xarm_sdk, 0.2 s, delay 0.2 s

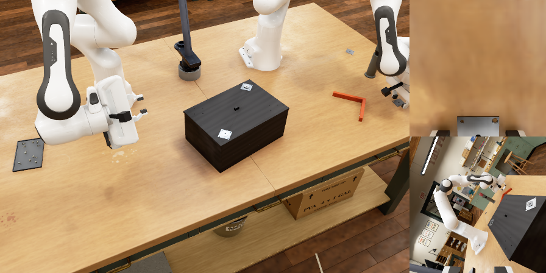R 449 -343 290, 0 100 0, 50 0 -87, 30. L 550 706 15, 0 1 -100, -99 16 0, 50. Camera 1279 -528 998, -64 30 -71, 43 91 0
right.set_servo_cartesian([449.0, -342.8, 290.0, -89.9, -29.9, 0.1])
right.set_gripper_position(314)
left.set_servo_cartesian([549.7, 705.7, 15.3, 179.9, 0.3, -99.3])
left.set_gripper_position(536)

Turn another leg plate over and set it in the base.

left.set_servo_cartesian([548.8, 705.8, 12.9, 179.9, 0.3, -98.8])
left.set_gripper_position(451)
